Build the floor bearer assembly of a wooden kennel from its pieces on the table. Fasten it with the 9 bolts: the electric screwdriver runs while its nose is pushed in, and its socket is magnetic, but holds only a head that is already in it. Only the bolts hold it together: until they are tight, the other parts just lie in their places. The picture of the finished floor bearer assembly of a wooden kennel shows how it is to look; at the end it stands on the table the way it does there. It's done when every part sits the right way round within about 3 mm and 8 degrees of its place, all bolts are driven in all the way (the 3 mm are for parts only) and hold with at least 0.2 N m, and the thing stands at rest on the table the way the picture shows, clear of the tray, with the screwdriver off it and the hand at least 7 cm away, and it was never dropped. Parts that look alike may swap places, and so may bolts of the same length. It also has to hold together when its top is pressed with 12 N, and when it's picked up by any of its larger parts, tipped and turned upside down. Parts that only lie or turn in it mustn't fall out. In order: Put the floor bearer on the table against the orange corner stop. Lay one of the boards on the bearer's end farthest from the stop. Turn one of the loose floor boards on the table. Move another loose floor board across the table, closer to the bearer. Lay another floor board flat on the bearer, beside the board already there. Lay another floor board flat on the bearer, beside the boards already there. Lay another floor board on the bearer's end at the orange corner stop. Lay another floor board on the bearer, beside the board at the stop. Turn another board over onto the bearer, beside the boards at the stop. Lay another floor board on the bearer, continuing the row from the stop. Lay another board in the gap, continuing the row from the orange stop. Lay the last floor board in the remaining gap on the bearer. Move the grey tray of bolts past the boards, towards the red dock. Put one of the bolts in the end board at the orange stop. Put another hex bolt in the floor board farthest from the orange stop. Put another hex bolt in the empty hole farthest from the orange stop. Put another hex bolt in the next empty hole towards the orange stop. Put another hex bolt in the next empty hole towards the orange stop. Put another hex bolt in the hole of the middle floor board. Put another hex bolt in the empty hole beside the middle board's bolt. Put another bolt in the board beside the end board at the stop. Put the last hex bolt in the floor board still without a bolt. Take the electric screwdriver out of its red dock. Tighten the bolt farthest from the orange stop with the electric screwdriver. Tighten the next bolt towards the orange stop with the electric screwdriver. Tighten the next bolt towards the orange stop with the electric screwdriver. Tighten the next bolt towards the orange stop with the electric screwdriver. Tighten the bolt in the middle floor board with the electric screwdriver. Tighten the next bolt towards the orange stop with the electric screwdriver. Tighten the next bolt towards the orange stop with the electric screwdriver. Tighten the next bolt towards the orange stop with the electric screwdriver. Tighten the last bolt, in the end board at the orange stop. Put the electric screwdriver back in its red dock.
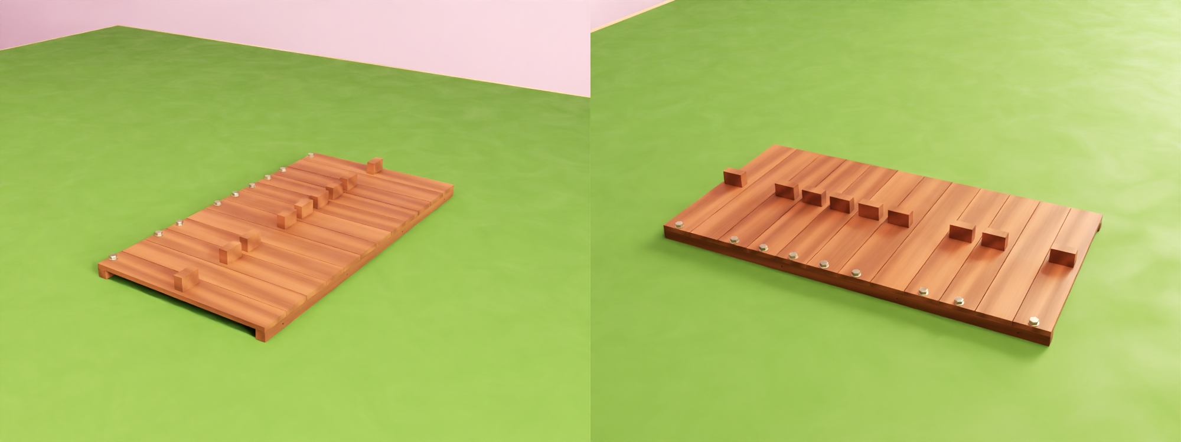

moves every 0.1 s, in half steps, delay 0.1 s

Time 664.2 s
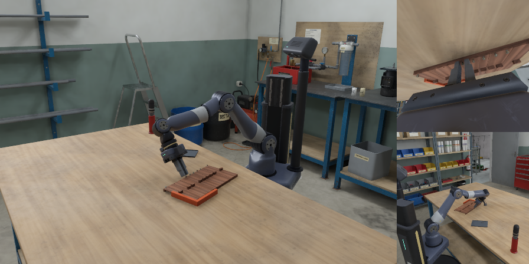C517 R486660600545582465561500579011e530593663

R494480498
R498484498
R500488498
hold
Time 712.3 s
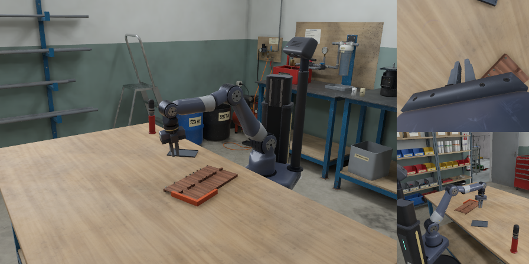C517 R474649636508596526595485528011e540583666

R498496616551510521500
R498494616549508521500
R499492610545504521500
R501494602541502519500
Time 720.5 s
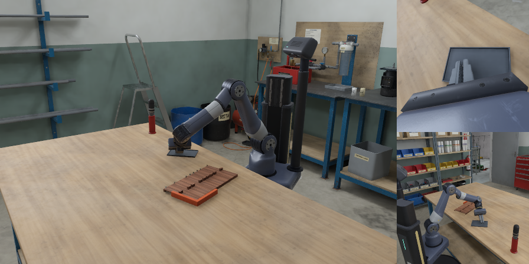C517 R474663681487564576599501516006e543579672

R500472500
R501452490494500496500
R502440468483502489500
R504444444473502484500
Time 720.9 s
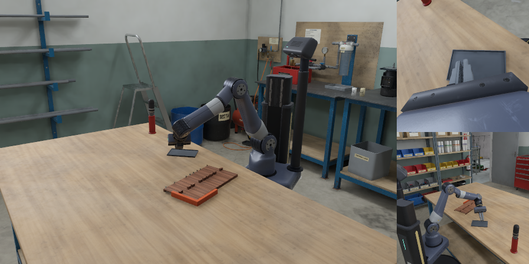C517 R474654677490569572599498516006e546577673

R503464418467500480500
R503482400461498479500
R507496393456496477500
R509502393452494477500
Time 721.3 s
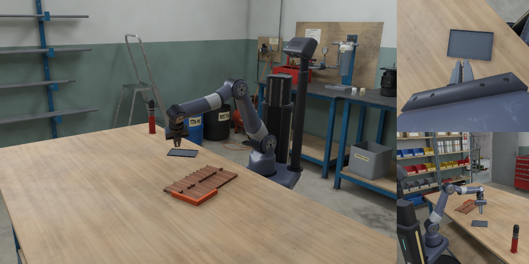C517 R474648657502587549597487519006e545579671

R507504387450492477500
R504506383449490479500
R502506382447488481500
R502502384447486483500
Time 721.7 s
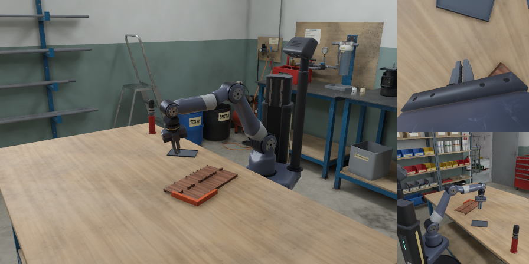C517 R475649631514598514593482533006e539583667

R506500383445484486500
R507498385447484489500
R505502389449486491500
R503516398453486493500
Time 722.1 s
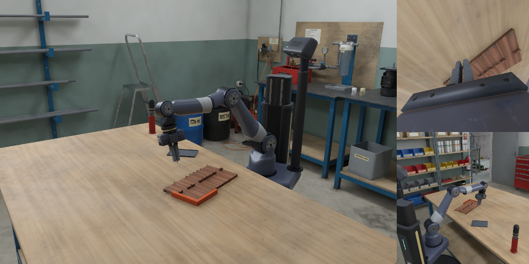C517 R476649606523595478586490550006e535588664

R503530418462488494500
R502538442472492496500
R502538472484496499500
R504530494
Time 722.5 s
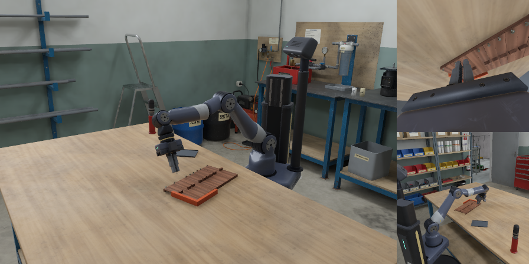C517 R477656593528588461582499557006e531593661

R502514500
hold
hold
hold
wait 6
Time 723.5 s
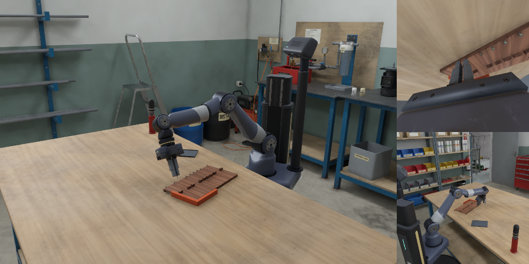C517 R477658593528587460582500557006e531593661

hold
hold
hold
hold
hold
hold
hold
hold
hold
hold
hold
R502498502
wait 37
R502500500
R504500496
R505500492
R505500492
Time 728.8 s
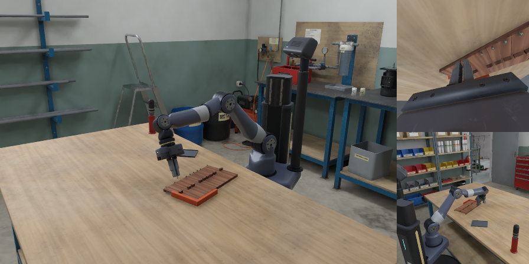C517 R478658591528587460582500557006e532593660

R504502494
R504504496
R504504498
R504502498
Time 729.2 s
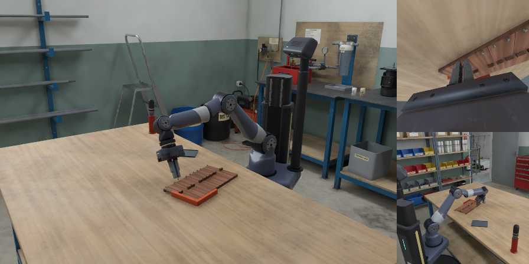C517 R478659590528587460582500557006e532593660

R502502498
hold
R500502502
hold
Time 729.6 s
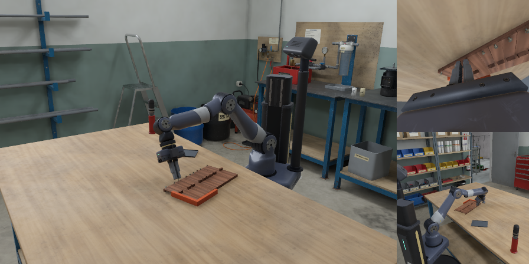C517 R478660590528587460582500557006e532594659

hold
R500500502
hold
hold
R502500500
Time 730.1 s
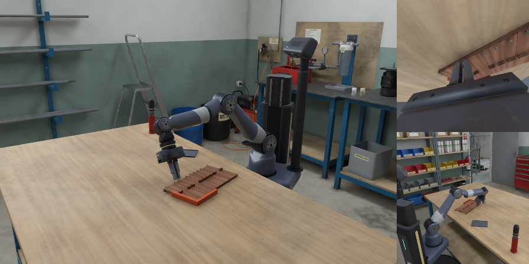C517 R478661590528587460582500557006e531594660

hold
R502500500
hold
R500502502
